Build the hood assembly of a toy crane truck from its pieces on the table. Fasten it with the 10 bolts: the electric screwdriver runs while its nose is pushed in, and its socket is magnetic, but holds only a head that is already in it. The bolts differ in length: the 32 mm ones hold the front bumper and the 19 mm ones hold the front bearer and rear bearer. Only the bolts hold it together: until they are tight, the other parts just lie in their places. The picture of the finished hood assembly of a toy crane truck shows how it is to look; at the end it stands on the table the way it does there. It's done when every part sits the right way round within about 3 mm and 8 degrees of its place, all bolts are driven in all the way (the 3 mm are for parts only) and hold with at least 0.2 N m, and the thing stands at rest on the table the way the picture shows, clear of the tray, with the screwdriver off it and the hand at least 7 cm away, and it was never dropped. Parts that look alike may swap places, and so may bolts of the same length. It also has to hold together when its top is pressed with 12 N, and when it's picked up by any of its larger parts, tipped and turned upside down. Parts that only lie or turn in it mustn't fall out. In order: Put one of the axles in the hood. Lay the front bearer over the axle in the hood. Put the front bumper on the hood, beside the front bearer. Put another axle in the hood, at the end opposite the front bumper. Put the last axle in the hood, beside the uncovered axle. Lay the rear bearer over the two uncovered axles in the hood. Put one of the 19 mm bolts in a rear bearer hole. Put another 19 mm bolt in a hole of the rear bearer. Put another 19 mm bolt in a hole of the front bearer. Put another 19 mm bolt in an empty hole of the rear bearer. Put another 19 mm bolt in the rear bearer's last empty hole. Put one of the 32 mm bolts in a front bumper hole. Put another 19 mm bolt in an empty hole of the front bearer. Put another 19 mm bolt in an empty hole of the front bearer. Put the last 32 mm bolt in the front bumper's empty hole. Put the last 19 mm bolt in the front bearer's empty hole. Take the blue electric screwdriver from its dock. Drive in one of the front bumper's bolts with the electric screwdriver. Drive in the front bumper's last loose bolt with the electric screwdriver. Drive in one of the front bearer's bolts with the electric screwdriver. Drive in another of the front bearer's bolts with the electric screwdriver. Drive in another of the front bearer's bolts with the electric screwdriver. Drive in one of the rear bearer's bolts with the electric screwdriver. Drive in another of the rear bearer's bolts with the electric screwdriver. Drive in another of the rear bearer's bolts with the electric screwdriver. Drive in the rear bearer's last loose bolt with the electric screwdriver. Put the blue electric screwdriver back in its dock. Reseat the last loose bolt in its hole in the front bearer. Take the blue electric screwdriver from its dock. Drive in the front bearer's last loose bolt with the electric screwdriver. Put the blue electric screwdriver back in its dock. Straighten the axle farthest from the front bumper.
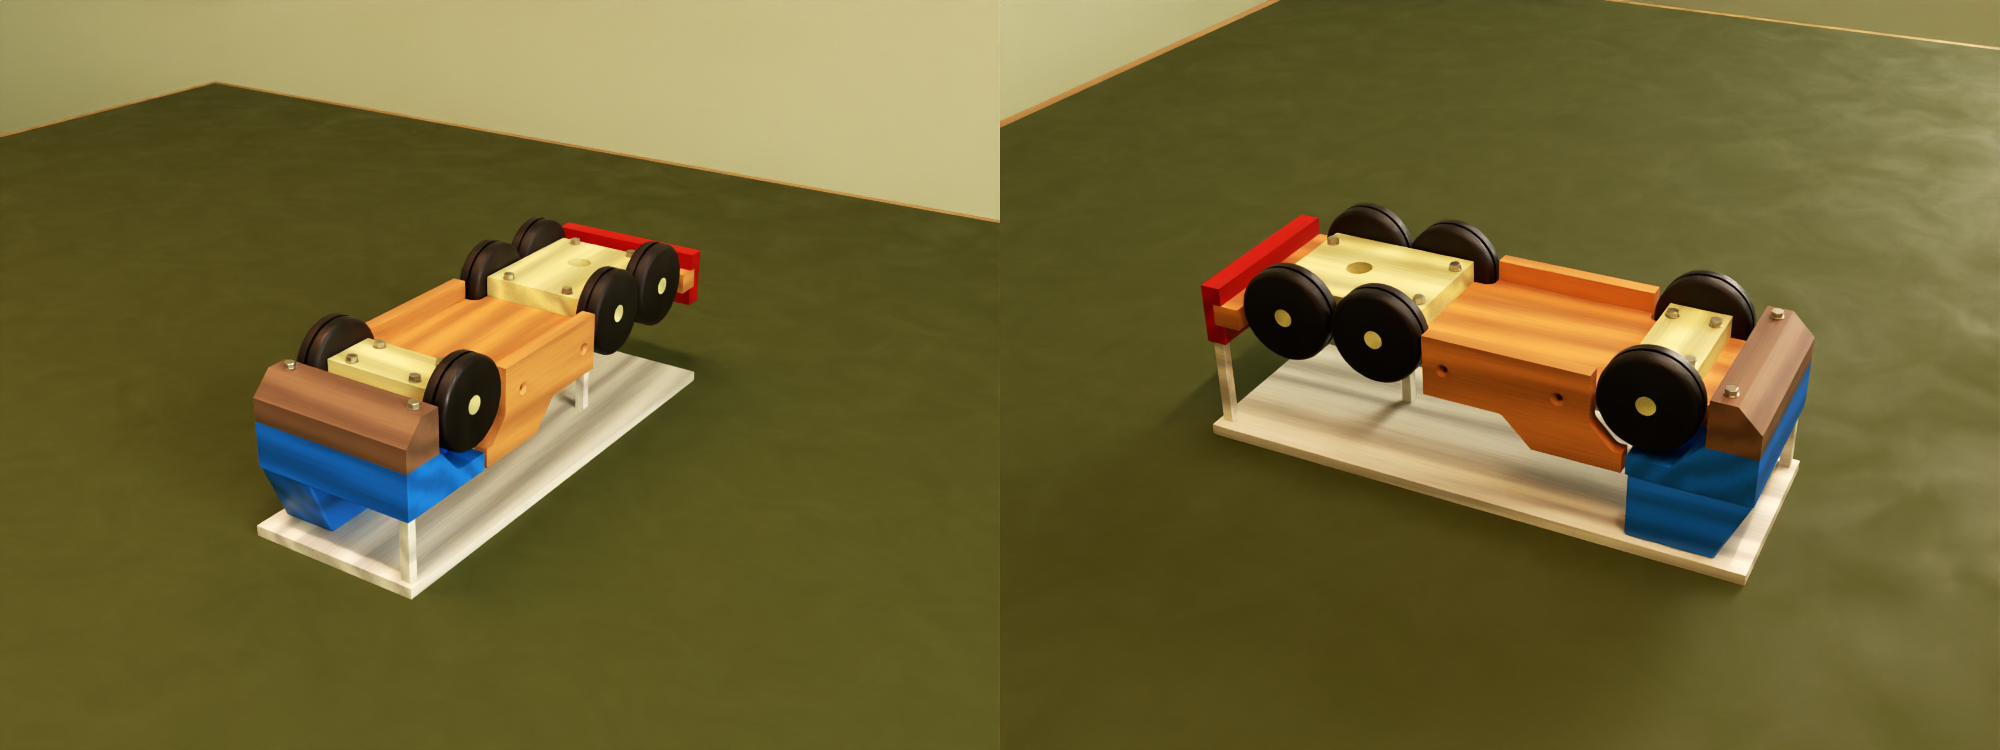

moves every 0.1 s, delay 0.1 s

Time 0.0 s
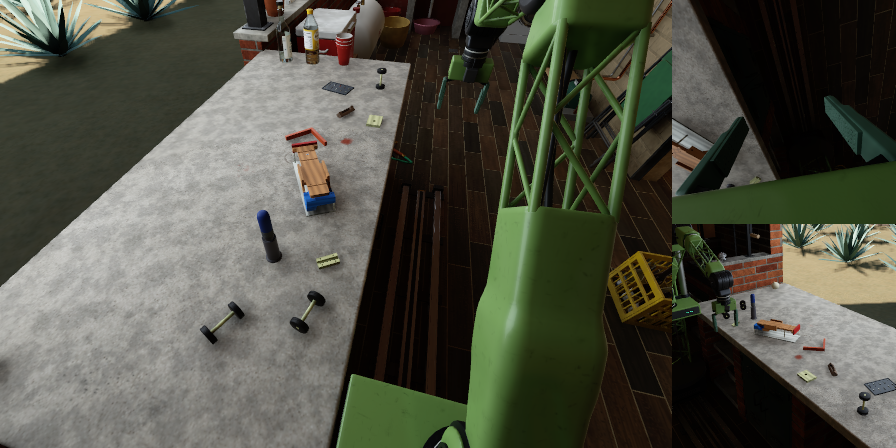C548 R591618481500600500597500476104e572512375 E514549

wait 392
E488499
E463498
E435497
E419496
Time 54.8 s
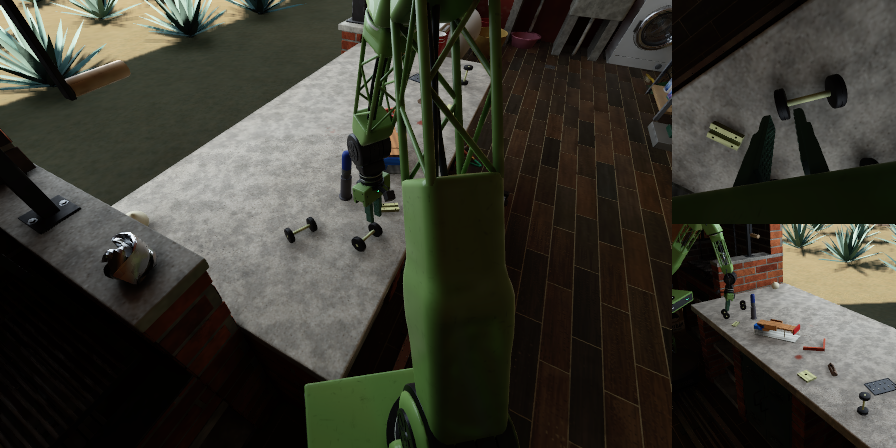C547 R524668410514598487432500427026e522498379 E492548

R502512499
R502513498
R503514498
R502513498
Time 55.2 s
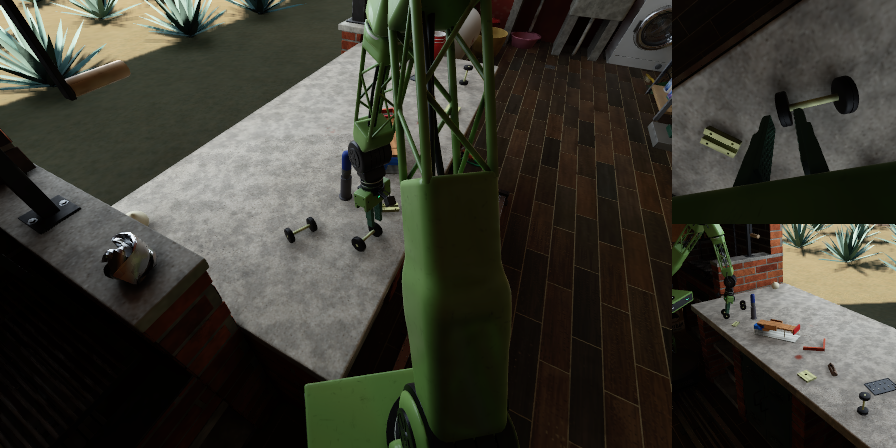C547 R525673409514598487432500427026e522502384 E492548

R501509499
R500504499
hold
hold
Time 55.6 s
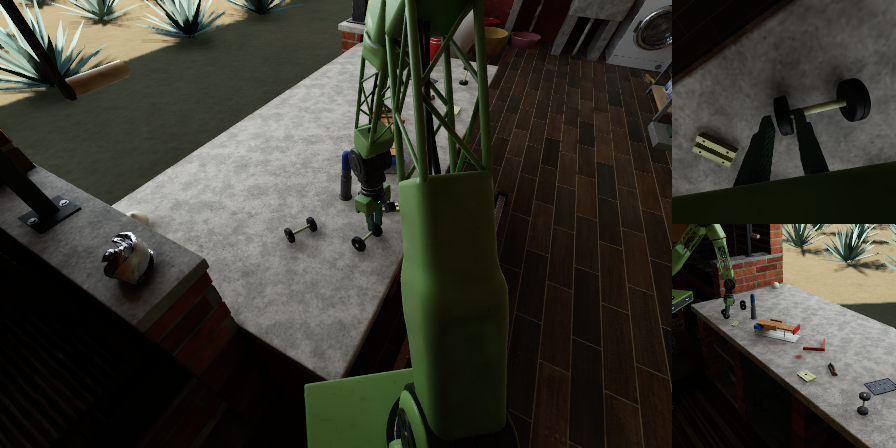C547 R526677409514598487432500427026e522503385 E492548

R500500500500500500474
hold
hold
hold
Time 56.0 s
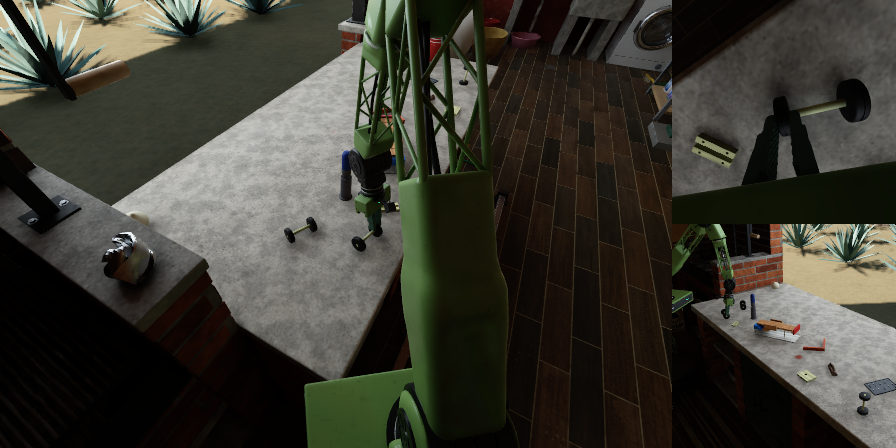C547 R526677409514598487432500427014e522504385 E492548

hold
hold
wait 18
R500499500
R500495500
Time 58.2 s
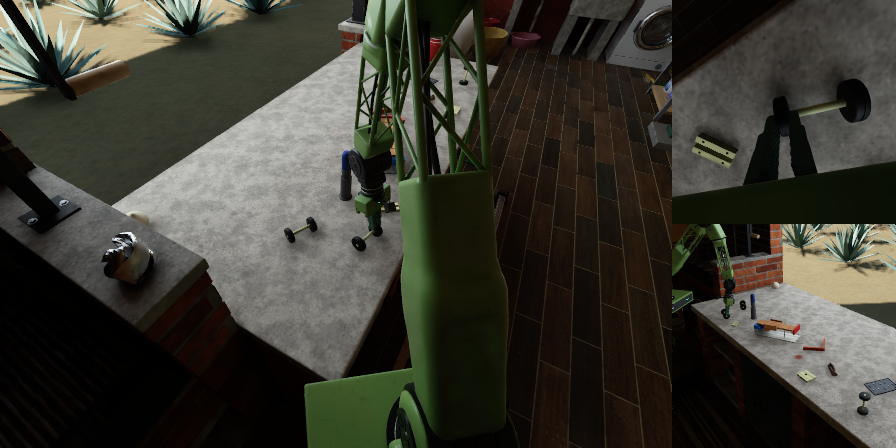C547 R526677409514598487432500427013e522503385 E492548

R500489500
R500482500
R500476501501499500500
R501472504501497501500
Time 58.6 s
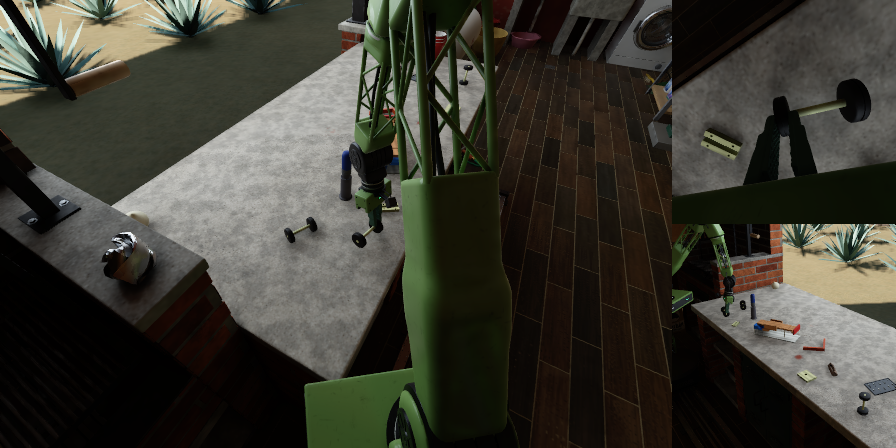C547 R526670409515598488432501426013e523498379 E492548

R501471509502495501500
R503471519502488501500
R504471529501481502500
R506473538499475502500
